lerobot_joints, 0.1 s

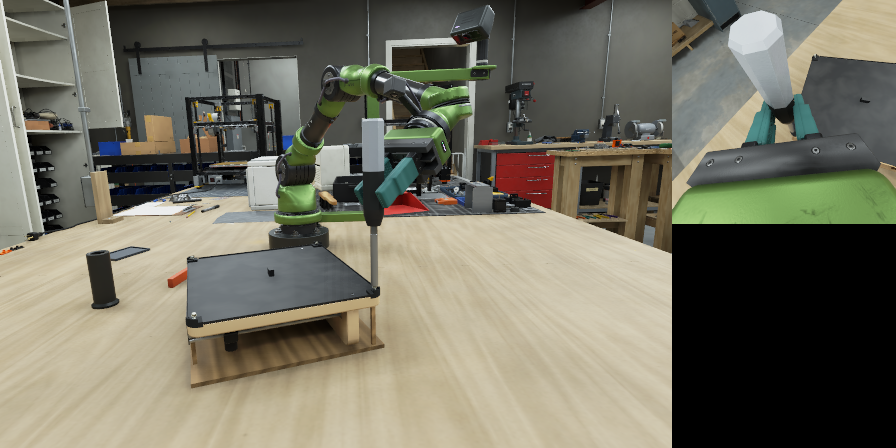R joints -35 46 0 62 -85 85 -104, 578 182 224, 60 -59 -54, -71 -71 -1, 28. Camera 1141 149 301, -98 -4 -20, -3 100 -3
{"j1.pos": -34.7, "j2.pos": 45.9, "j3.pos": 0.1, "j4.pos": 62.1, "j5.pos": -85.3, "j6.pos": 85.3, "j7.pos": -104.2, "grip.pos": 30}

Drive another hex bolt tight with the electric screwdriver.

{"j1.pos": -34.5, "j2.pos": 46.1, "j3.pos": 0.3, "j4.pos": 61.9, "j5.pos": -84.7, "j6.pos": 85.5, "j7.pos": -104.8, "grip.pos": 0}
